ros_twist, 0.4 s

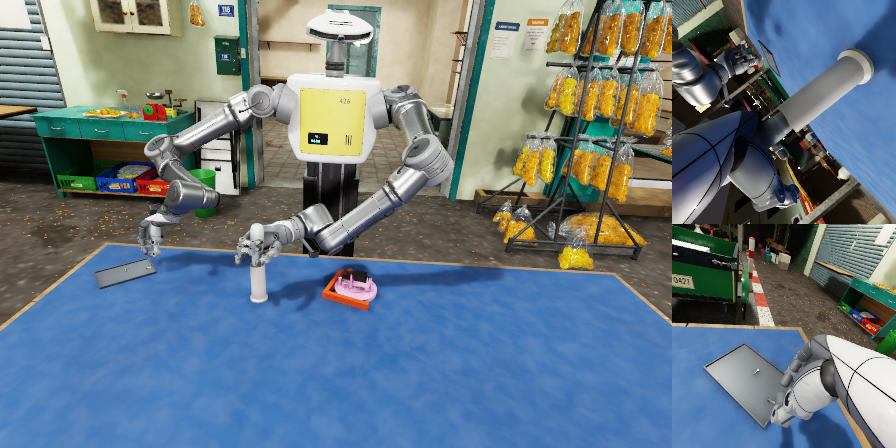R 452 -522 48, 28 -14 -95, -55 -83 -4, 0, tips 18 39 122, 19 64 124, 7 47 80, -11 44 71. L 629 -174 153, 97 -25 -6, 26 96 12, 25, tips 14 -20 134, 17 -76 136, 6 -46 83, -11 -41 78. Base. Camera 1391 39 628, -90 -1 -43, -3 100 5

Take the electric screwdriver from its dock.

right_twist: {linear: {x: 0.000, y: 0.000, z: 0.000}, angular: {x: 0.00, y: 0.00, z: 0.00}}
right_gripper: {position: 0.000}
right_thumb: {thumb_x: 0.000, thumb_y: 0.000, thumb_z: 0.000}
right_index: {index_x: 0.000, index_y: 0.000, index_z: 0.000}
right_middle: {middle_x: 0.000, middle_y: 0.000, middle_z: 0.000}
right_ring: {ring_x: 0.000, ring_y: 0.000, ring_z: 0.000}
left_twist: {linear: {x: 0.000, y: 0.000, z: 0.000}, angular: {x: 0.00, y: 0.00, z: 0.00}}
left_gripper: {position: 0.018}
left_thumb: {thumb_x: 0.002, thumb_y: -0.011, thumb_z: 0.000}
left_index: {index_x: 0.001, index_y: 0.003, index_z: -0.001}
left_middle: {middle_x: 0.000, middle_y: 0.000, middle_z: 0.000}
left_ring: {ring_x: 0.000, ring_y: 0.000, ring_z: 0.000}
cmd_vel: {linear: {x: 0.000, y: 0.000}, angular: {z: 0.000}}
